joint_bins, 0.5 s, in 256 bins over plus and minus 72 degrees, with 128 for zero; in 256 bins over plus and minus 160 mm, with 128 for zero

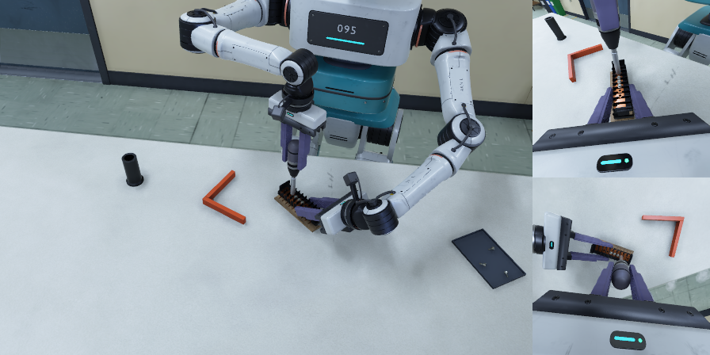R joints 100 19 -89 91 -80 94 -87, 454 -41 156, 0 0 -100, -36 -93 0, 35. L joints 67 19 -75 51 -56 86 -97, 480 6 29, -43 -70 -57, -85 52 0, 38. Torso joints 273. Base. Camera 1307 172 961, -67 -23 -70, -32 95 0

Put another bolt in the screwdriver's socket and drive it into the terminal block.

128 128 128 128 128 128 128 51 128 128 128 128 128 128 128 57 128 128 128 128
